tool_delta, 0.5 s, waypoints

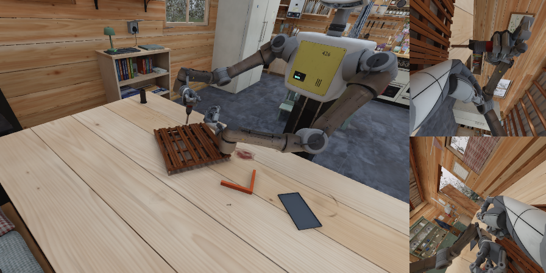R 30 363 818, 89 1 -46, -46 -2 -89, 0, tips 25 84 119, 26 83 97, 6 36 62, -12 33 59. L 89 420 877, 17 -54 83, 78 -44 -45, 0, tips 19 -46 122, 20 -56 123, 7 -47 75, -11 -45 66. Base. Camera 605, 5 57 82, 100 -9 0

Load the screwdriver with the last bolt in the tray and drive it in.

R490513513500491507501t503513490i500494499m500503498r500503497 L500500501500500500501t500499500i500502499m500500500r500500499 B500500500
